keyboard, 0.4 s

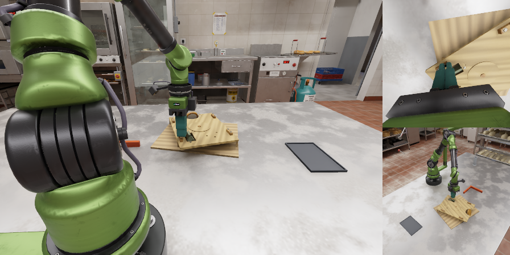R -34 256 511, 0 100 -1, 16 1 99, 5. Camera 314, -1 43 90, 100 1 0

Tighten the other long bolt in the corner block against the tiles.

> z6
